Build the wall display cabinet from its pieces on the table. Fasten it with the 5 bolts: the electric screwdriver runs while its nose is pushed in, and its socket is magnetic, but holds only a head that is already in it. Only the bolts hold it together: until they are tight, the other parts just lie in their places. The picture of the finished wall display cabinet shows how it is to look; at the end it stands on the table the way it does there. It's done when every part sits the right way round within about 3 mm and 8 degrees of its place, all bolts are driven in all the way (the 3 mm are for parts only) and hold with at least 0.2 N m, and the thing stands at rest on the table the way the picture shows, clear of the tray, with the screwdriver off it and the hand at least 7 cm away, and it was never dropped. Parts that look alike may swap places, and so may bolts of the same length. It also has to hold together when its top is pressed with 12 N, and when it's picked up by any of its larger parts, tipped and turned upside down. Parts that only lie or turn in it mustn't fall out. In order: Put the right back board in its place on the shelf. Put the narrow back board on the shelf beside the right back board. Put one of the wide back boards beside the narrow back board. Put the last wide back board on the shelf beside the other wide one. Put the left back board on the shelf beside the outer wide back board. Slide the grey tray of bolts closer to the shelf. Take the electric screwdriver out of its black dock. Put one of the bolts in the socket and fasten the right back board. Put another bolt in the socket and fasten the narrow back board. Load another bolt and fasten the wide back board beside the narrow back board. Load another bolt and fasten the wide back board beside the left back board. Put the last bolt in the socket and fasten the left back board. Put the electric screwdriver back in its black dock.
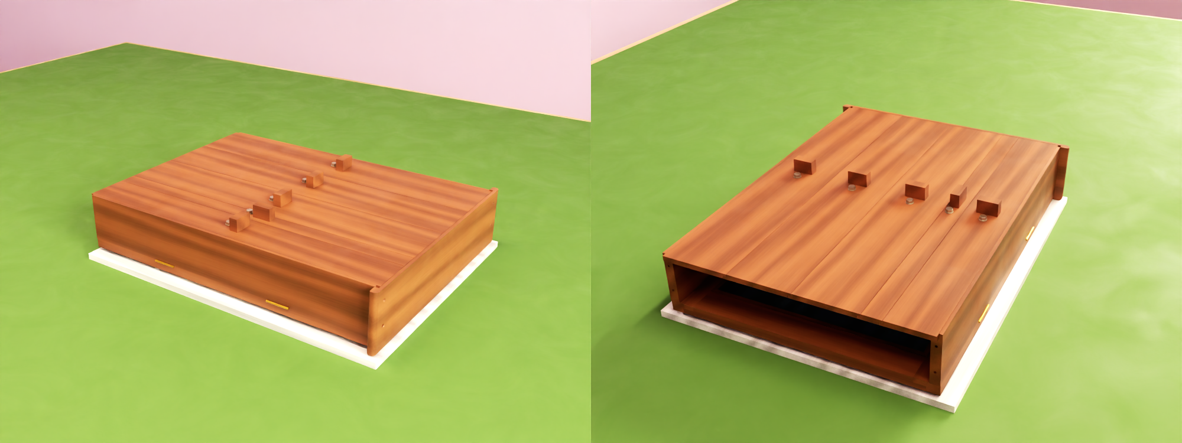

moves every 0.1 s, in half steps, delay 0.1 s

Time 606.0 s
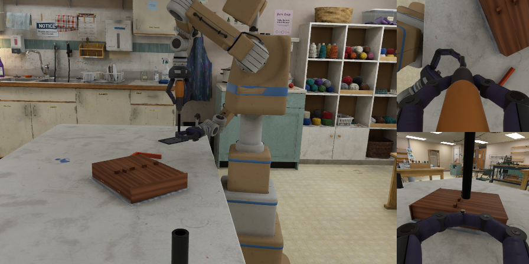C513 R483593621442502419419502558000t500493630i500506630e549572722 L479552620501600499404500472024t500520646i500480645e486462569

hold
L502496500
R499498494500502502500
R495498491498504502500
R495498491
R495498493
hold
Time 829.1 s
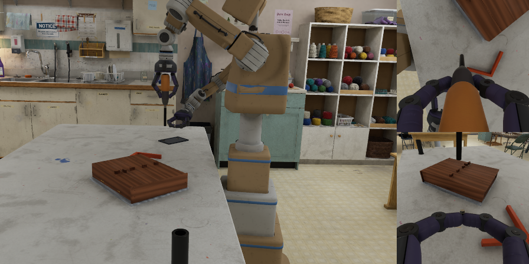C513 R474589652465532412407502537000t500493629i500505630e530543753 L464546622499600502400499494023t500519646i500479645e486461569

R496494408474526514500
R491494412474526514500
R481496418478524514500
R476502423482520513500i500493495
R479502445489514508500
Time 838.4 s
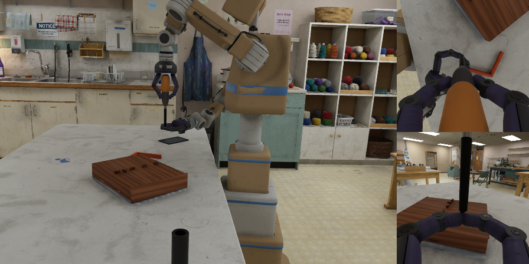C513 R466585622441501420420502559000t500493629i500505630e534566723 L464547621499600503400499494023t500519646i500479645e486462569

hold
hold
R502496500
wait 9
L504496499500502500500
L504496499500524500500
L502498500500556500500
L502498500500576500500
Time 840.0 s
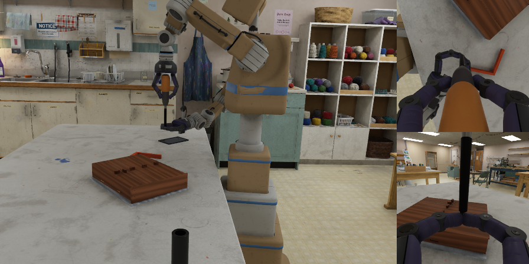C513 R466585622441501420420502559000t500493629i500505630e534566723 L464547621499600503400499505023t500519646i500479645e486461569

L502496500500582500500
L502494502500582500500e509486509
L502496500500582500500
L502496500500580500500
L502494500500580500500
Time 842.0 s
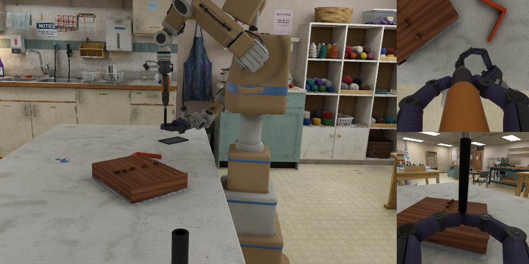C513 R466585622441501420420502559000t500493629i500505630e534566723 L466547622503600502483499599023t500519646i500479645e491456573

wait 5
Rt500503498i500494496
Rt500502499i500495497
hold
Ri500496497
Rt500501499i500497498
hold
R502500500
R502504500
R500508500
R500510500t500501500
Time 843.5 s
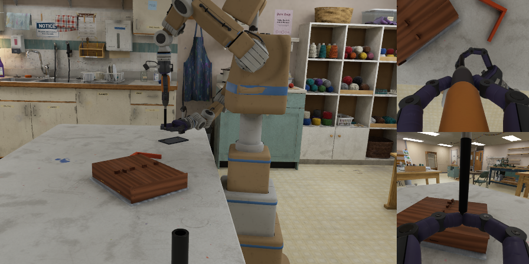C513 R466585622441501420420502559000t500492629i500505630e534566723 L466547622503600502483499599023t500519646i500480645e490456573

R500512500
R502512500i500498499
R504510499
R504508499
hold
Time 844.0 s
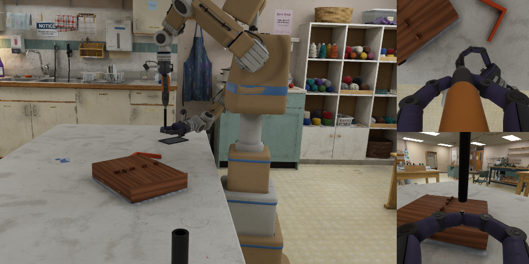C513 R466589622441501420420502559000t500492630i500505630e534567721 L466547622503600502483499599023t500519646i500480645e490456573

Rt500501499
R502496498
hold
hold
hold
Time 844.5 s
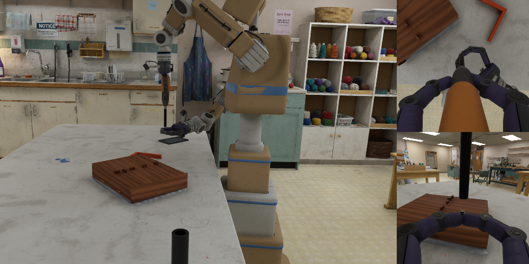C513 R466589622441501420420502559000t500492630i500505630e535567721 L466547622503600502483499599023t500519646i500480645e491456573

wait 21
L506496499
L510498500
L510498502
L508496501
hold
hold
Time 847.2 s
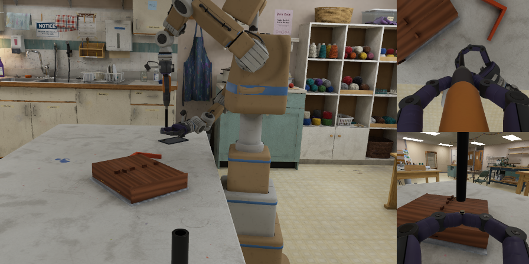C513 R466589622441501420420502559000t500492630i500505630e534567721 L467547622503600502483499599023t500519646i500480645e491456573

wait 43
R502496502t500503498i500496497
R504494501t500504497i500493496
R507492503
R509488503
R508486501t500505498
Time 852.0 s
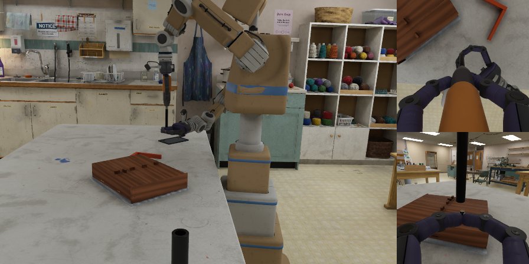C513 R467589622441501420420502559000t500492629i500505630e535567722 L467547622503600502483499599023t500519646i500480645e491456573

R508484501
R508486501t500505497 L502496500
R504488499i500492495
R502490500
hold
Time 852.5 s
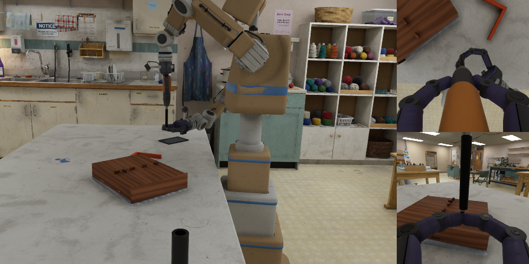C513 R468586623441501420420502559000t500493630i500506630e535567723 L467547622503600502483499599023t500519646i500480645e491456573

R500494500
R500494500
hold
hold
R502496500
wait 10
L504498499500488500500
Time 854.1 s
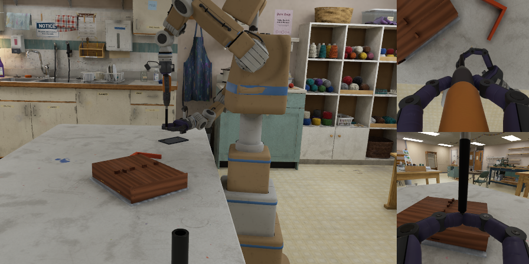C513 R468585623441501420420502559000t500493630i500506630e535566724 L467547622503600502483499599023t500519646i500480645e491456573

L504498499500458500500
L504498497500430500500
L506498497500418502500e491510491
L504498497500420500500
L504496497500418500500
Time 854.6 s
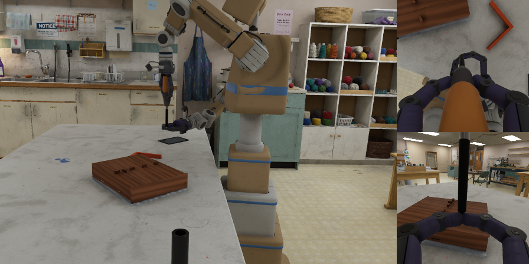C513 R468585623441501420420502559000t500493630i500506630e535566724 L467547622502600503444498583023t500519646i500480645e489458571

L506496497500418500500
L506496497500418500500
L506498499500418500500
L504498499500418500500e494510503
L504498499500420500500
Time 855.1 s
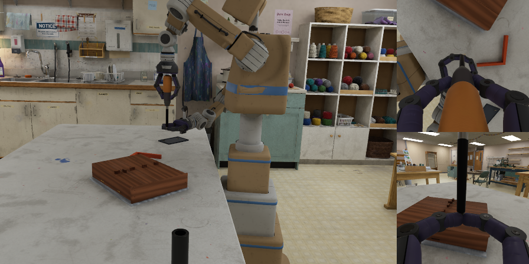C513 R468585623441501420420502559000t500493630i500506631e535566724 L467547622499600503402499522023t500519645i500479645e486461568

L504498499500418500500
L504498499500420500500
L504498499500420500500e496506511
L502498500500442498500e506492511
L502498500500508500500
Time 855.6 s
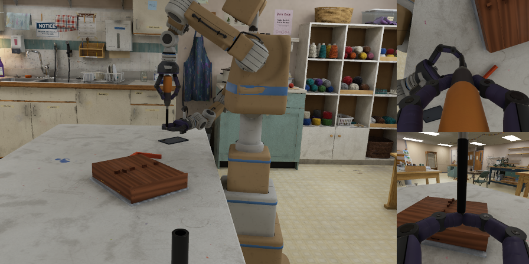C513 R468585623441501420420502559000t500493630i500506631e535566724 L466547621498600502414499450023t500519645i500479645e485463569

L502498500500562500500
L500498498500582500500
L500498498500572500500
L500498500500540500500
L502500500
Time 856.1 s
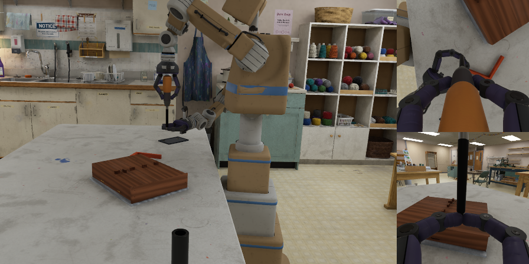C513 R468585623441501420420502559000t500492630i500506630e535566724 L466547622499600503401499488023t500519645i500479645e487460569

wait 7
Rt500504497i500493496
Ri500494497
Rt500503498i500495497
Ri500496497
Ri500496498
Rt500502498i500497498
R502498498
R502502498
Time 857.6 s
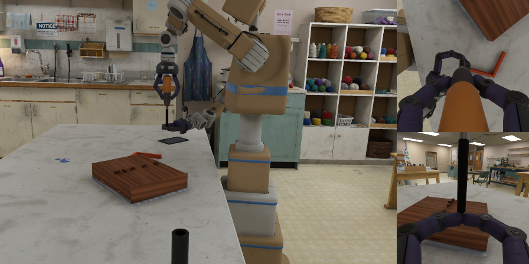C513 R468585623441501420420502559000t500492630i500506630e535566724 L466547622499600502400499493023t500519645i500479645e487460569

R504506499t500502499
R504510499
R504516497
R502516498
R502514500
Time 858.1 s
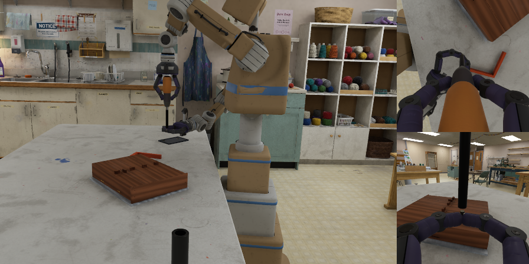C513 R468588622441501420420502559000t500492630i500506630e536567723 L466548622499600502400499493023t500519646i500479645e487460569

hold
R504502499i500498499
hold
hold
hold
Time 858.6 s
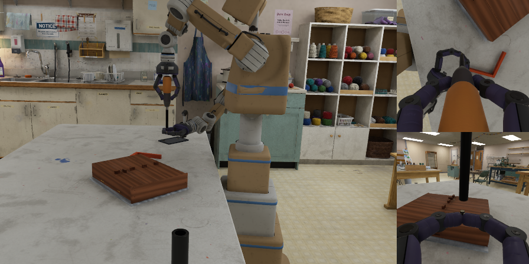C513 R468590622441501420420502559000t500492630i500506630e536567722 L466548622499600502400499493023t500519646i500479645e487460569

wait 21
L505494505500502502500
L504494512
L504496510
hold
hold
hold
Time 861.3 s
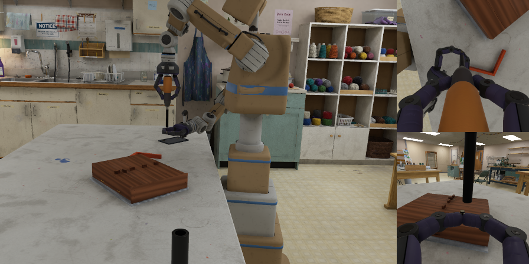C513 R468590622441501420420502559000t500492630i500506630e536567722 L466548623498600503400498494023t500519646i500479645e487460571

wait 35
Rt500502498
hold
hold
R500496502t500504497i500495497
R501494504t500505496i500493496
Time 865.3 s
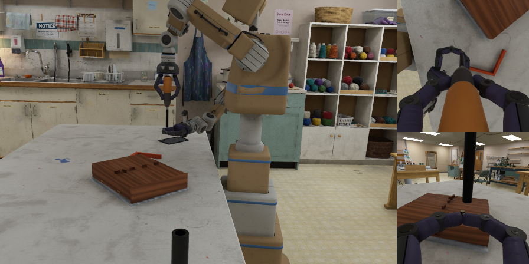C513 R468590622441501420420502559000t500492630i500506630e536567722 L466548623498600503400498494023t500519646i500479645e487460570

R501490506
R503488506
R503488508t500505497
R503486508e494492511
R503486504
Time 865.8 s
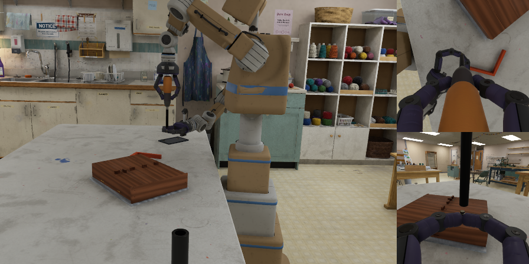C513 R468588624441501420420502559000t500492630i500506630e536567724 L466548623498600503400499494023t500519646i500479645e487460570

R502490502
R502492500
hold
R504494497
hold
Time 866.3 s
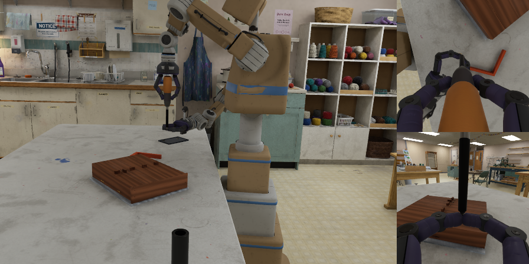C513 R468586625441501420420502559000t500492630i500506630e535566725 L466548623498600503400499494023t500519646i500479645e487460570

hold
R502496500
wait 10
L504496499500502500500
L502496500500526500500
L502496500500558500500
L500494502500578500500
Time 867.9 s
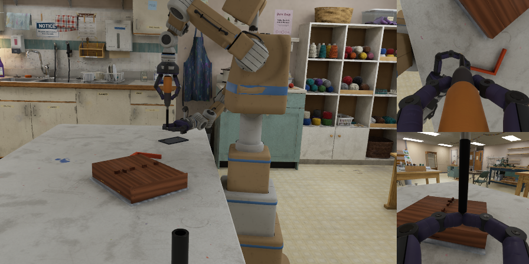C513 R468586624441501420420502559000t500492630i500506630e535566725 L466548623499600503400499501023t500519645i500479645e487460570

L502494500500580500500
L504496501500580502500
L502496502500580502500
L500496502500582500500
L500496500502580500500
